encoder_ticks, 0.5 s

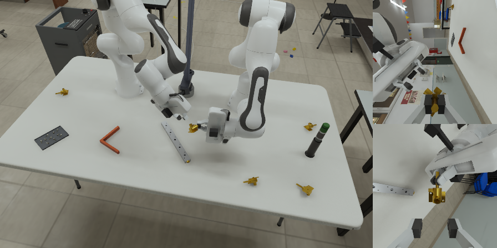R joints 9 8 37 129 58 19 24, 490 68 269, 13 62 -77, 46 65 60, 38. L joints 5 12 -3 148 98 89 -72, 468 147 214, 11 -99 2, 2 -2 -100, 8. Camera 1295 226 1075, -69 -12 -72, -19 98 2
2147,2135,2469,3519,2705,2269,2315,38,2101,2183,2011,3736,3167,3056,1233,8

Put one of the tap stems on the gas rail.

2159,2177,2479,3500,2732,2231,2294,38,2102,2187,2014,3734,3171,3062,1234,0
